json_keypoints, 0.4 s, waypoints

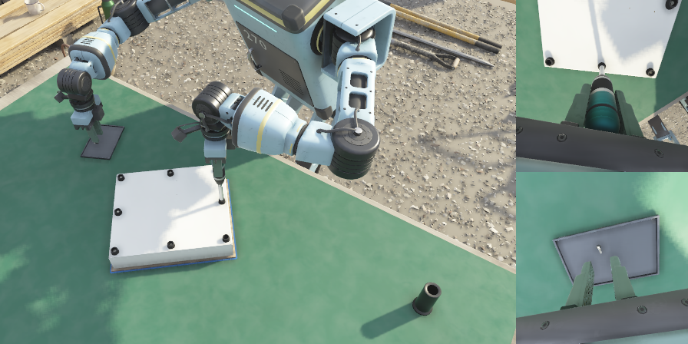R 576 -281 803, -2 3 -100, -74 -67 0, 24. L 446 198 967, 0 -1 -100, -64 -77 0, 31. Base. Camera 863 829 1819, -43 -49 -76, -76 65 0
{"right": {"points": [578.2, -283.8, 923.4, 592.0, -266.0, 803.5, 559.4, -295.3, 803.4]}, "left": {"points": [445.5, 198.9, 1086.7, 429.6, 178.3, 966.9, 462.3, 217.1, 966.6]}, "base": [0.0, 0.0, 0.000]}

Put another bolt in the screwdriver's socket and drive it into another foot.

{"right": {"points": [578.1, -283.9, 923.5, 591.9, -266.0, 803.6, 559.3, -295.3, 803.5]}, "left": {"points": [442.7, 201.4, 1086.4, 436.9, 192.5, 966.5, 449.8, 207.8, 966.4]}, "base": [0.2, -0.2, 0.000]}
